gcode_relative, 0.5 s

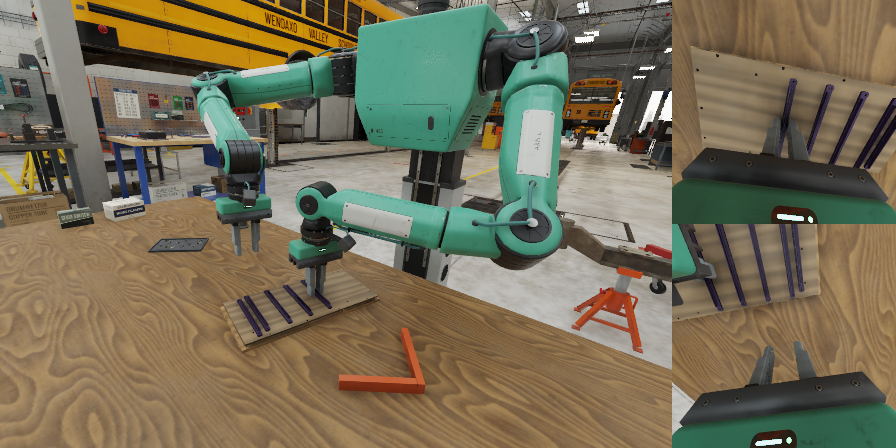R 512 -178 864, 0 0 -100, 96 -28 0, 30. L 441 -23 789, 0 0 -100, 96 -28 0, 12. Base. Camera 883 384 1155, -74 -59 -33, -64 77 4

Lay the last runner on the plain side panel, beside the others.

T2 G91 G1 X-0.8 Y0.1 Z12.3 A0.0 B0.0 C0.0 S22.4
